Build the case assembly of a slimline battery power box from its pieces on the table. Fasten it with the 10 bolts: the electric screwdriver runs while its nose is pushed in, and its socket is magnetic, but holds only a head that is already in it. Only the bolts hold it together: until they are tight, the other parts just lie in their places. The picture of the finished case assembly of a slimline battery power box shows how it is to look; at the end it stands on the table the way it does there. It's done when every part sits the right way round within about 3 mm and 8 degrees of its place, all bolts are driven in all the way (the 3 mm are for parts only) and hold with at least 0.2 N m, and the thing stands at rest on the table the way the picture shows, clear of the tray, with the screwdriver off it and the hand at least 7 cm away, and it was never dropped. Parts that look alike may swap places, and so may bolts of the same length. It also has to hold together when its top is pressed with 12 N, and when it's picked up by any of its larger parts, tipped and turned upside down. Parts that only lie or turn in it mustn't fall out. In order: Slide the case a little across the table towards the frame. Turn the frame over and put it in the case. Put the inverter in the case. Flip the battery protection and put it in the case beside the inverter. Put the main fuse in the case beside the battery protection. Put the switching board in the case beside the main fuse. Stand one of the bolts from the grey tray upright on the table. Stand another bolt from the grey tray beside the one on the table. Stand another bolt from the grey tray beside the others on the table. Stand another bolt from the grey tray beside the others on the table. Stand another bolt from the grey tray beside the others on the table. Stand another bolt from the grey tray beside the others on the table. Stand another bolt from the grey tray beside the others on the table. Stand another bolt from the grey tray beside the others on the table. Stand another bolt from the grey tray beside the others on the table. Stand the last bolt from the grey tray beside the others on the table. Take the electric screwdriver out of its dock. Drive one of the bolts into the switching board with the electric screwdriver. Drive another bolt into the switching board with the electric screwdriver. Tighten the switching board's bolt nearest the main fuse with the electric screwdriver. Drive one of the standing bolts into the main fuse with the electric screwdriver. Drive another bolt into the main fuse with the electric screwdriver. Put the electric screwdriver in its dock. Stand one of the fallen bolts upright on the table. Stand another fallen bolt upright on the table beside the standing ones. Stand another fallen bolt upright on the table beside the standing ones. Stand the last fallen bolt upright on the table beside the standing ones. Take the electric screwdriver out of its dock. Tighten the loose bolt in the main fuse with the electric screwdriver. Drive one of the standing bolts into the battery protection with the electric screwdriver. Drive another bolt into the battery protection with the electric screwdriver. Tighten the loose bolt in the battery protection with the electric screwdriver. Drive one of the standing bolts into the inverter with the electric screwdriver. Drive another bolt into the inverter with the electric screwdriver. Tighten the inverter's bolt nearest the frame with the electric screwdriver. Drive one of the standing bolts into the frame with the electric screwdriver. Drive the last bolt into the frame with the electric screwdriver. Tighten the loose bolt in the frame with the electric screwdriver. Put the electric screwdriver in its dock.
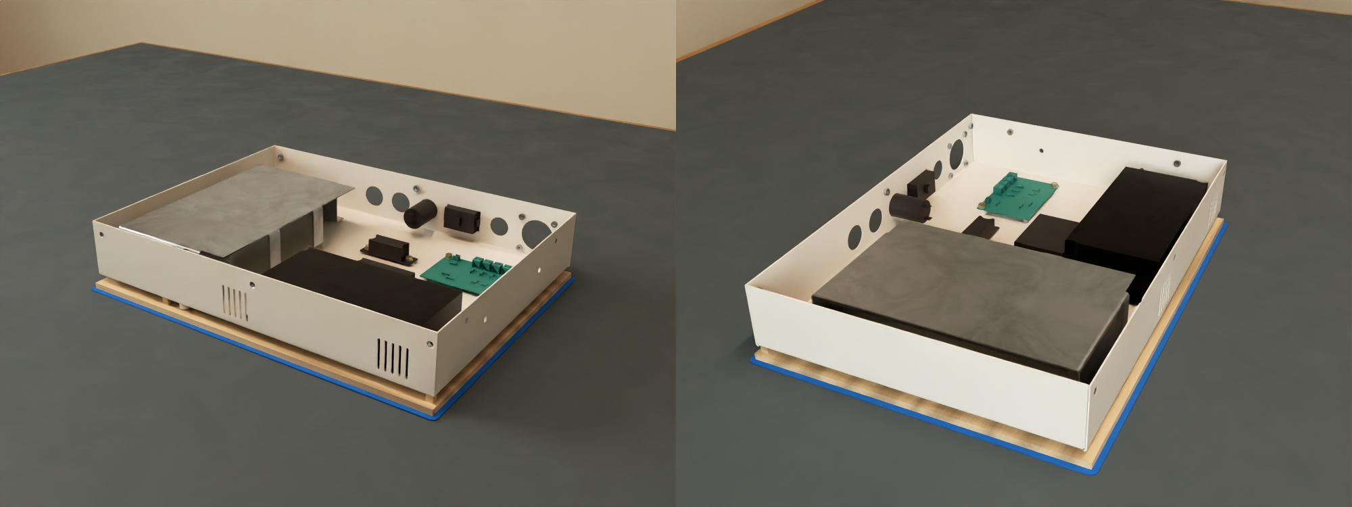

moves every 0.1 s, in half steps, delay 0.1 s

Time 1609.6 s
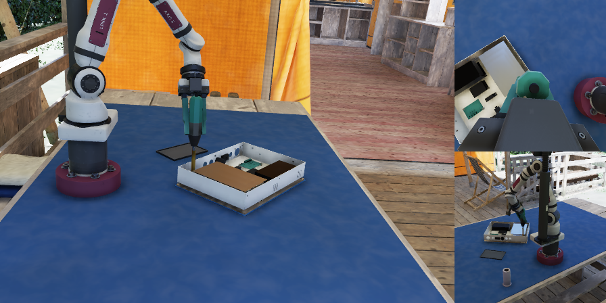C521 R485599546512587453403501477034

R514462518
R525462534499500498500
R527462560501502497500
R522466581501502497500
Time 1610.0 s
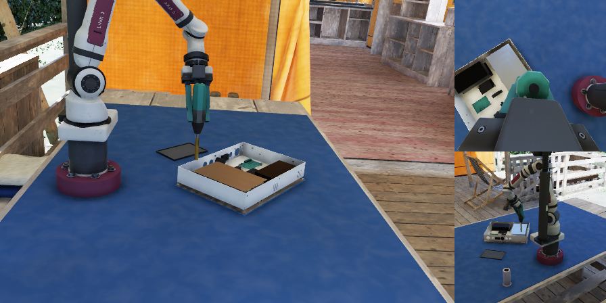C521 R488590550512587453403502477034

R510472592501502497500
R496476597503502496500
R487480597503502496500
R480484596503502496500
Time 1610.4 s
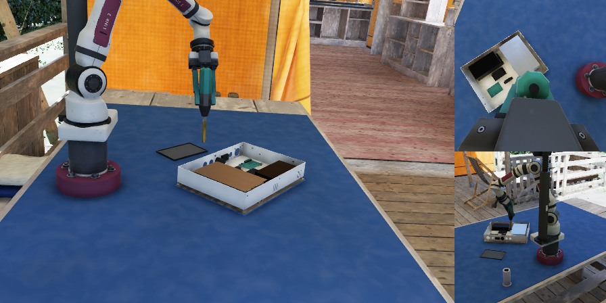C521 R490583569514587452402504479034

R470486594504504498500
R461486590
R451488589504502498500
R443488586504502498500
